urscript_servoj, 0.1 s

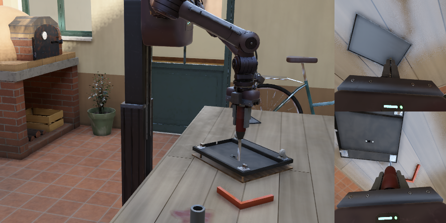R joints 97 73 -121 101 -64 -3 59, 416 -396 972, 1 1 -100, 85 -53 0, 35. L joints 38 62 -80 72 -46 -10 145, 388 445 778, 2 1 -100, -78 62 -1, 2. Torso joints 876. Base. Camera 518 -1747 1367, -26 93 -26, 96 27 1
servoj([1.6865, 1.2720, -2.1183, 1.7687, -1.1250, -0.0492, 1.0325]) # right
rq_move(173) # right
servoj([0.6714, 1.0885, -1.4037, 1.2533, -0.8109, -0.1753, 2.5323]) # left
rq_move(251) # left
set_torso([0.876])
set_base([0.000, 0.000, 0.0000])

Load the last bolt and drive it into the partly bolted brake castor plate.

servoj([1.7023, 1.2755, -2.1051, 1.7899, -1.1524, -0.0488, 1.0505]) # right
rq_move(254) # right
servoj([0.6849, 1.1290, -1.4008, 1.3312, -0.8275, -0.1983, 2.5043]) # left
rq_move(255) # left
set_base([0.000, 0.000, 0.0003])
